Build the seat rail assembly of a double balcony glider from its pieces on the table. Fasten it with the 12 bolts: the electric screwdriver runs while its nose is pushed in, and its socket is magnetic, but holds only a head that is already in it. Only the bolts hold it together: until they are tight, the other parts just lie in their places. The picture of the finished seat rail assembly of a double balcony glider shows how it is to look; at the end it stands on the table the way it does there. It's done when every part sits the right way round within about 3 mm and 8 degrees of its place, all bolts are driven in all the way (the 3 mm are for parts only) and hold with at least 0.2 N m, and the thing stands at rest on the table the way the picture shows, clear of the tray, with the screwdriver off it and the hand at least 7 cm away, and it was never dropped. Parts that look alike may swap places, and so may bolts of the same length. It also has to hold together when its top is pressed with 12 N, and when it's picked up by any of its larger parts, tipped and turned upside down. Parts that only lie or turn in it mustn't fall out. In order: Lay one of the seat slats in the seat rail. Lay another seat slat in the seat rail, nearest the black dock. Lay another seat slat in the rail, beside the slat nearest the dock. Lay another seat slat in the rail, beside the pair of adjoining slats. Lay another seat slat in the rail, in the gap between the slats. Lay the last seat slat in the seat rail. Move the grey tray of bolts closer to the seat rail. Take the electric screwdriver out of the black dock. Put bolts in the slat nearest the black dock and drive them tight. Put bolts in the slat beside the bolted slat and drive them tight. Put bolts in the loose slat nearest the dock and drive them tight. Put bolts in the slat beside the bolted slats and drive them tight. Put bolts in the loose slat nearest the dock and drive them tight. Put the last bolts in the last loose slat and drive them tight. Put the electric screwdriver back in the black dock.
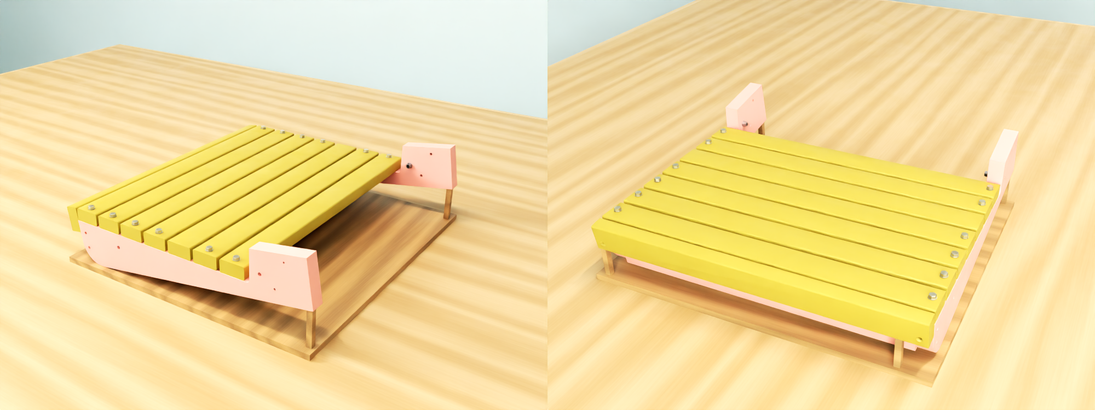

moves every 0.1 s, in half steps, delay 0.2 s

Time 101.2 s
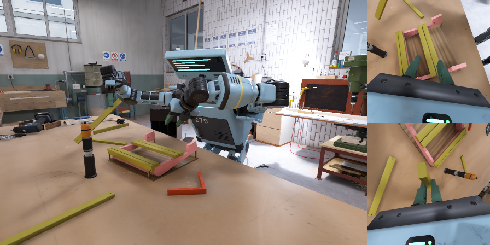C513 R408542525523582448536443426012e409538617 L481551469456567560589526537044e578520452

R593498478485476473500 L412480556506522505500
R590496478484476475500 L412482556506520505500
R581498479487478477500 L417490555506518505500
R569498482489482479500 L428494551505516504500
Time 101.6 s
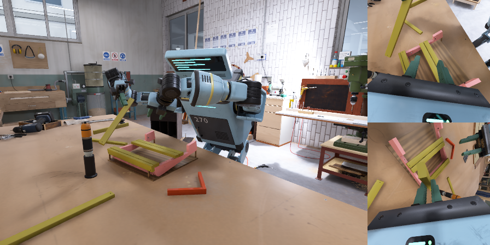C513 R429541520547569446536429440012e409542616 L461545481465562570593528523044e552521461

R551500486491486486500e499512492 L450504539502510504500
R537502491493490490500 L468510528500506503500
R521500496 L486508512
hold
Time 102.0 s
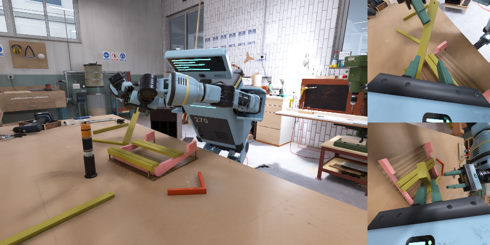C513 R442541517562558448533420450012e409545613 L448545491471559575595530514044e537525471

R500500500498500499500 L500502500
hold
hold
hold
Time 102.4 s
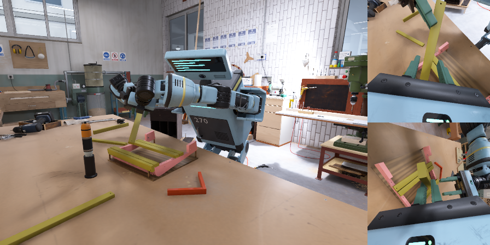C513 R444541517564556448532419451012e409546613 L447546492471559575594530513044e536525472

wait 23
L499502502
L494512511
L491522518
L491524518
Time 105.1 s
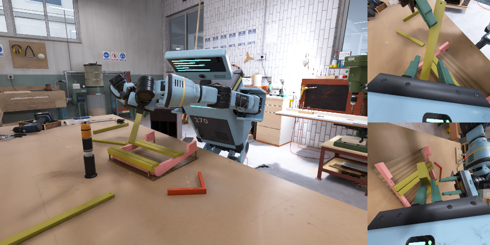C513 R444541517564557448532419451012e409546613 L446547493471559575594530513044e536525472

L490520513
R500500500 L493514510
L497510508
L500506503
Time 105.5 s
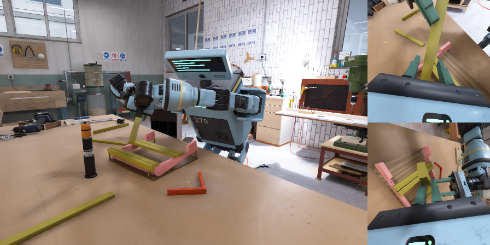C513 R444541517564557448532419451012e409546613 L444551496471559575594530513044e535527472

L500502500
hold
L500500500501500498460
L500500500501500498460
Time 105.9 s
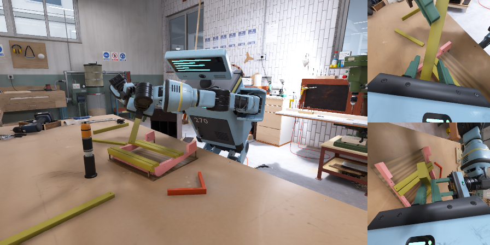C513 R444541517564557448532419451012e409546613 L444552496471559575594530513044e535528472

L500500500500500500460
hold
hold
hold
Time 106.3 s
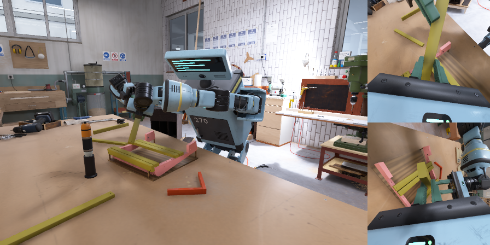C513 R444541517564557448532419451012e409546613 L444552496471559575595529513026e535528472

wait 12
R500500500500498500522
hold
hold
hold
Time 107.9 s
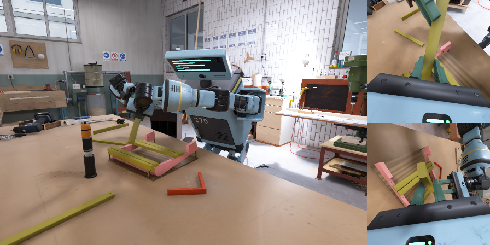C513 R444541517564557448533419452035e409546613 L444552496471559575595530513026e535528472

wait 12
R498498499
R485496496
R471492495
R452488503
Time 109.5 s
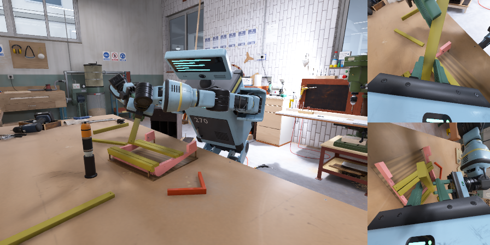C513 R442541516564557448533419452034e409546612 L444552496471559575595530513026e535528472

R435488519 L501498498
R427494542 L504488491498496499500
R431502560 L507480480497492498500e517476491
R443504565 L509480472491484496500
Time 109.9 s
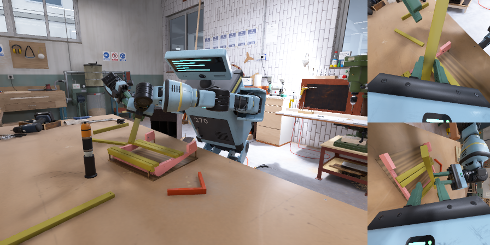C513 R429539520564556448533419452034e409545614 L444551495470560575595529514026e536527472

R457504560 L510484467488476493500
R469504544 L507492465484472491500
R480504530 L504498468484472491500
R489504514 L503504470486470489500
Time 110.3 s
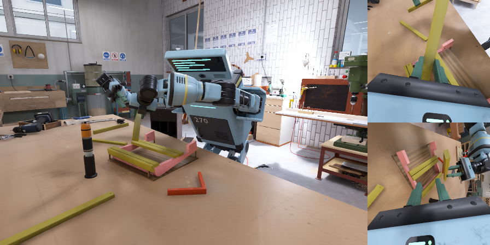C513 R419539533564556448533419452034e410545624 L446548489462567564593526527026e542520468

L503508467484470488500
L502514468483470489500
L502518471483470489500
L503522472484470491500
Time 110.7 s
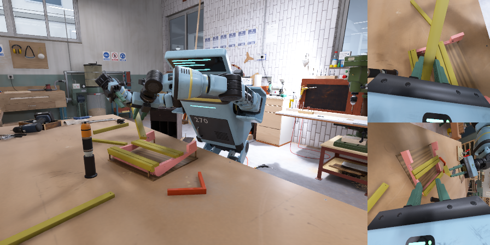C513 R418540535564557448533419452034e410545625 L447550482456577546587523544026e547513467

L505526471484470491500
L505538471483470489500
L502548471483470489500e497472518
Re501494506 L501562476483470489500
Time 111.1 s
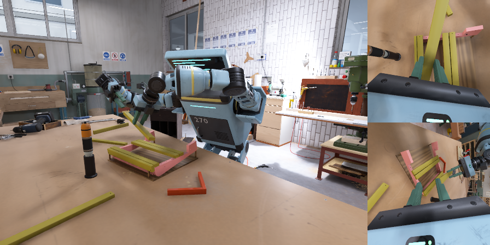C513 R418540535564557448533419452034e410545625 L448556476454585525576523560026e550507468

L503574477484472491500e487496510
L505576484488480493500e490516497
R500500500 L506570489494488495500
L505556496497494498500
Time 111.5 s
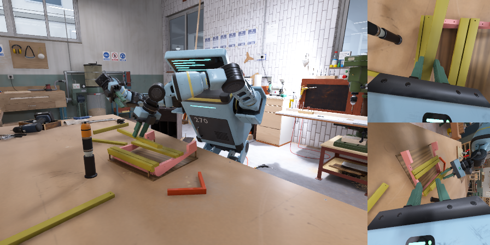C513 R418540535564556448533419452034e410544626 L448571471457590507565526572026e547506470

L502538501
L500516503
L500504500
hold
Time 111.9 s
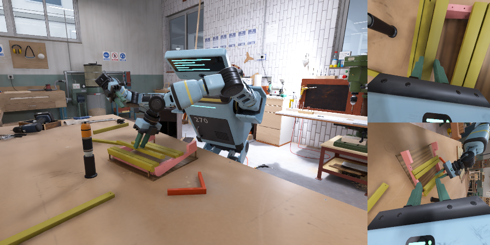C513 R418540535564557448533419452034e410544626 L449580471458591504563526573026e546509469

hold
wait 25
L500502500500498500500
L497506500503498500500
L497508500503498500500
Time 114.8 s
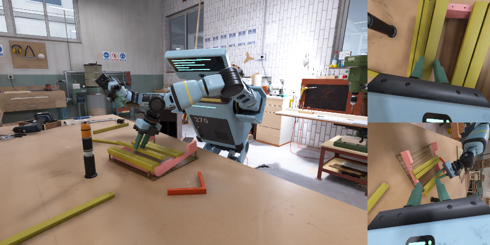C513 R418540535564557448533419452034e410544626 L449580470458590504563526574026e546509469

L498508499
L500506500
L499506502
L499508502
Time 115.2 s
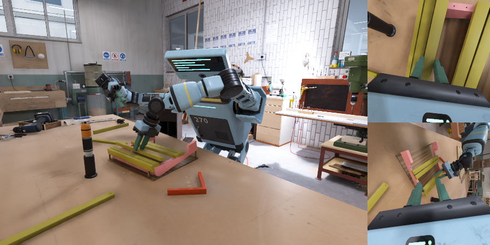C513 R418540535564557448533419452034e410544626 L448582470458591505562525574026e545511469

L500508500
L500506500
L500506500
L500506500
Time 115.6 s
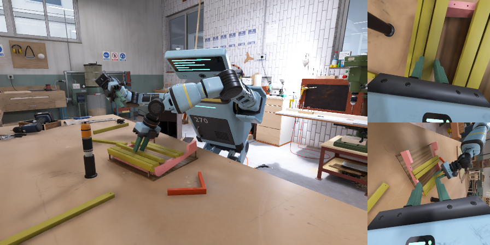C513 R418540535564557448533419452034e410544626 L448584471458591505562525574026e545512469

L502506501
L502506501
L500506500
L500500500
